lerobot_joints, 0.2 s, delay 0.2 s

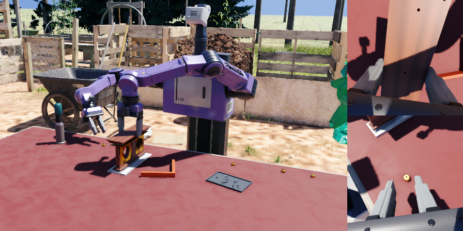R joints 105 107 66 117 103 71 -88, 405 -358 65, 28 65 -71, 92 -40 0, 36. L joints 122 -14 51 59 -12 -88 83, 525 -101 138, 1 0 -100, -6 100 0, 73. Torso joints 631. Base. Camera 1642 650 593, -86 -43 -27, -45 89 2
{"right_j1.pos": 104.5, "right_j2.pos": 107.0, "right_j3.pos": 65.7, "right_j4.pos": 117.2, "right_j5.pos": 103.5, "right_j6.pos": 71.2, "right_j7.pos": -88.5, "right_grip.pos": 38, "left_j1.pos": 122.0, "left_j2.pos": -14.2, "left_j3.pos": 51.2, "left_j4.pos": 58.7, "left_j5.pos": -11.8, "left_j6.pos": -87.6, "left_j7.pos": 82.7, "left_grip.pos": 77, "t1.pos": 630.6, "forward.pos": 0.0, "left.pos": 0.0, "turn_left.pos": 0.0}

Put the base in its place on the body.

{"right_j1.pos": 104.6, "right_j2.pos": 106.8, "right_j3.pos": 65.7, "right_j4.pos": 117.1, "right_j5.pos": 103.5, "right_j6.pos": 71.2, "right_j7.pos": -88.5, "right_grip.pos": 38, "left_j1.pos": 121.6, "left_j2.pos": -14.2, "left_j3.pos": 50.7, "left_j4.pos": 59.3, "left_j5.pos": -12.4, "left_j6.pos": -86.4, "left_j7.pos": 82.3, "left_grip.pos": 64, "t1.pos": 630.5, "forward.pos": 0.0, "left.pos": 0.0, "turn_left.pos": 0.0}
